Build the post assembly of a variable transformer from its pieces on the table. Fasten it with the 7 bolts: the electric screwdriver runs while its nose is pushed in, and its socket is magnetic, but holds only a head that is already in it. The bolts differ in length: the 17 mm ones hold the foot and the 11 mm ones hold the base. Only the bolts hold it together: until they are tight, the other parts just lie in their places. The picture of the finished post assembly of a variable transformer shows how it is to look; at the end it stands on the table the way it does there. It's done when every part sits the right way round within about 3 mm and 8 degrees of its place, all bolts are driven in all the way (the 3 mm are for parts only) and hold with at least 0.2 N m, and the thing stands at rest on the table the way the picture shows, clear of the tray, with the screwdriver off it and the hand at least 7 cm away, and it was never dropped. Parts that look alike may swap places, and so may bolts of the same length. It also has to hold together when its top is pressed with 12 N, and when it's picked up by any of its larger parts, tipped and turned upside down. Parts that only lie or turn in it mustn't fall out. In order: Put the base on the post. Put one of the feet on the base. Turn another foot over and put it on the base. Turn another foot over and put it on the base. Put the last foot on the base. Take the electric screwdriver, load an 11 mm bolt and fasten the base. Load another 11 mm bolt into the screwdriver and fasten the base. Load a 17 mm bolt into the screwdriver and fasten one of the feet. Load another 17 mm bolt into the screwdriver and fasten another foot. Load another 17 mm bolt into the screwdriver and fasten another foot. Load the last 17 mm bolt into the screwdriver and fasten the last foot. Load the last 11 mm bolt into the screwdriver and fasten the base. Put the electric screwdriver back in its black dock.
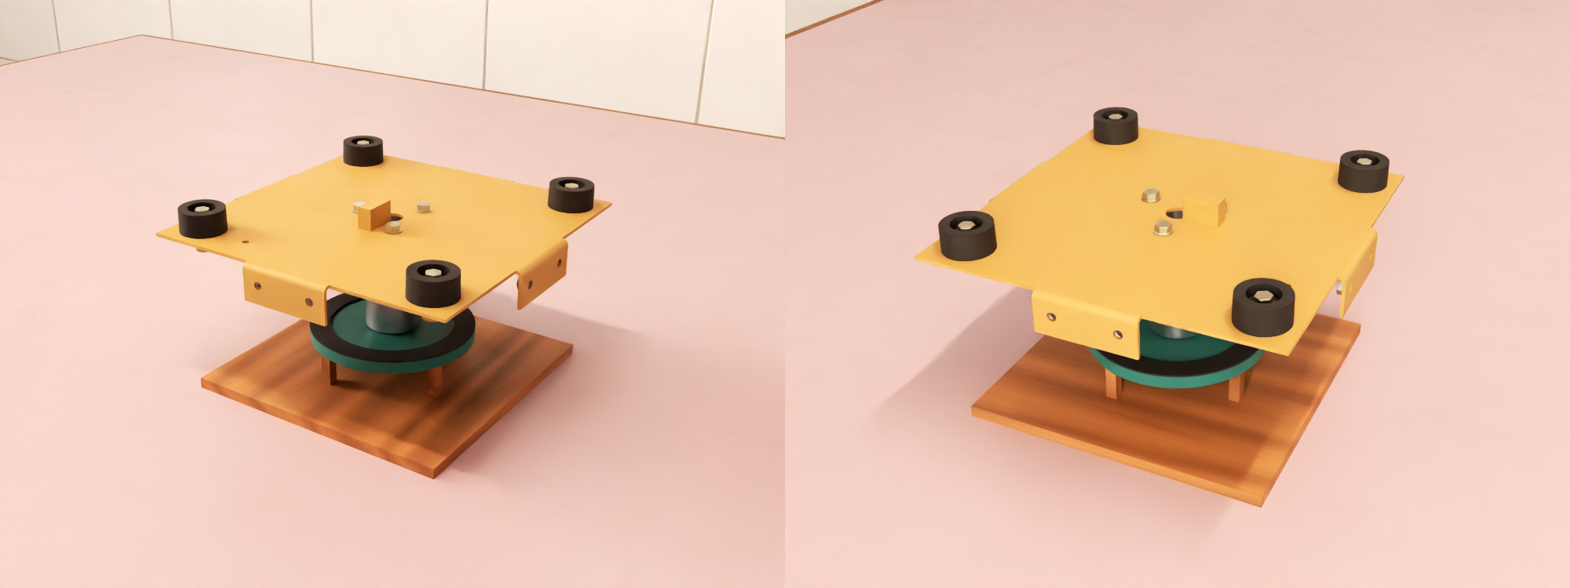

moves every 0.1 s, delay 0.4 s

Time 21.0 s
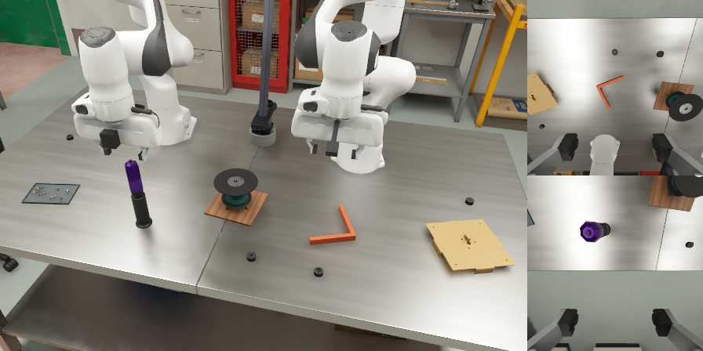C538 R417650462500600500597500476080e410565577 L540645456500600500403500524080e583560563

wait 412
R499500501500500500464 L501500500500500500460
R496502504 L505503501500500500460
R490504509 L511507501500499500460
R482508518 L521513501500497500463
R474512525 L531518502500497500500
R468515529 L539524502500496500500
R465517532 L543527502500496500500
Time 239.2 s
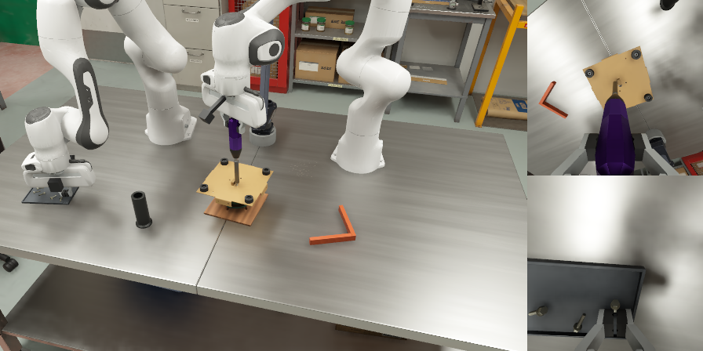C538 R344724514500600500600500503003e377578564 L480654499500600500426500567034e576560558

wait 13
R500498500
R500492500 L500501500
R502484500500501500500 L500502500
R506475500500505500500 L500503500
R513472499500511500500 L500503500
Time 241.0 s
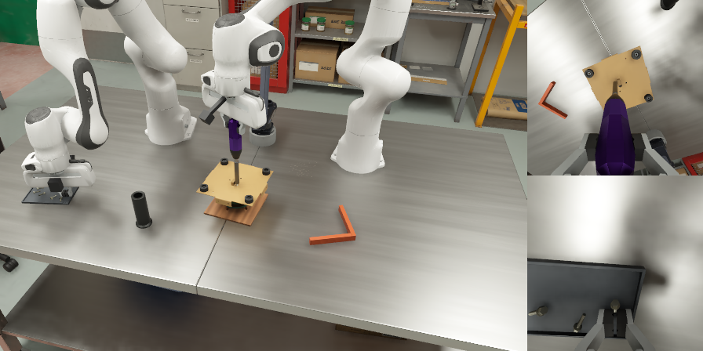C538 R344724514500600500600500503003e377578564 L480654499500600500426500567034e576560558

R526476499501520500500 L500504500
R536483500501527499500
R539487500500529498500 L500504500
R538490501498528495500
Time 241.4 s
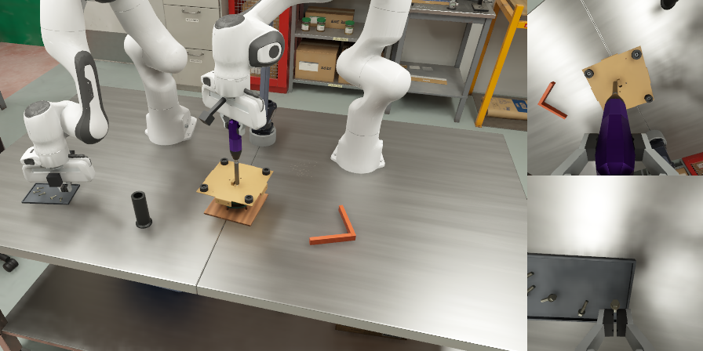C538 R346717514500600500600500500003e381574568 L480655499500600500426500567034e576560558

R536492500496525489500
R533492499495523484500 L500504500
R533492498495523481500
R533492497496523480500
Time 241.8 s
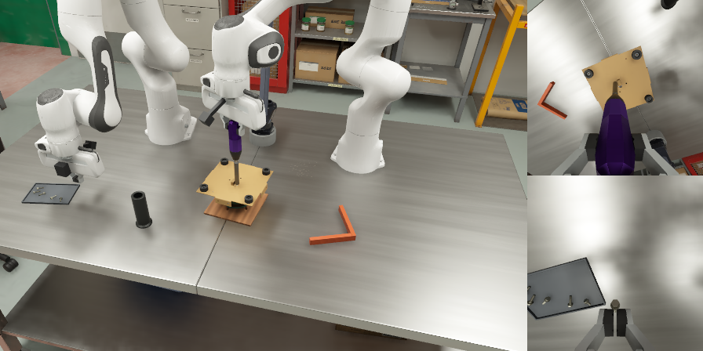C538 R359709514501600499593499463003e391568574 L480655499501600500426500567034e575560558

R533492498497522479500 L501504500
R533491498498522478500
R533491498500521477500
R533491498501520476500 L500504501
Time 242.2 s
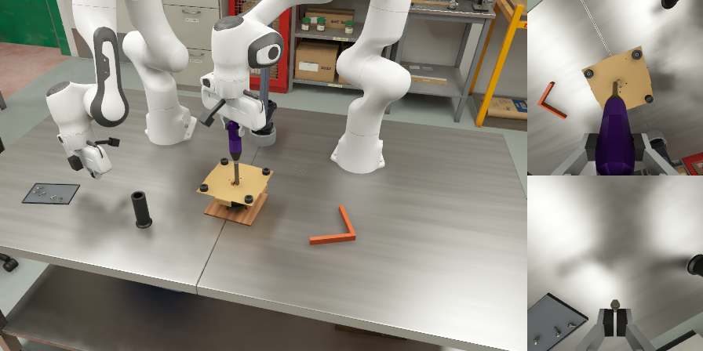C538 R374705514520597489570478432003e397565579 L480656499501600500426500567034e575560558

R533491499502519475500
R533491499503518474500 L500504501
R532490498505517474500
R532490499506516474500
